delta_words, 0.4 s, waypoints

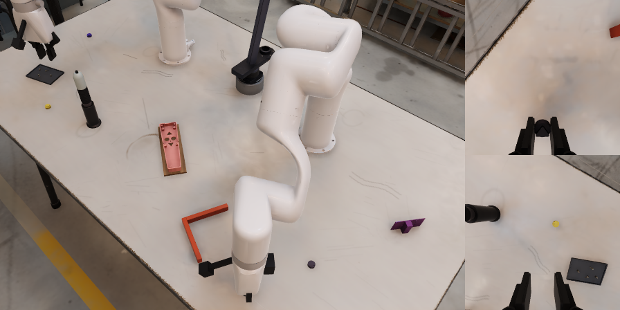R -583 801 1122, 3 100 -4, -97 4 26, 28. L 39 950 422, -1 100 0, -4 0 100, 19. Camera 1001, 1 76 65, 100 -1 0

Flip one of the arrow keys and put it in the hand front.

R right 69 up 71 near 67 tipnear 16 cw 18 tipright 14 L left 62 up 98 away 99 tipaway 12 cw 3 tipleft 20 close 10
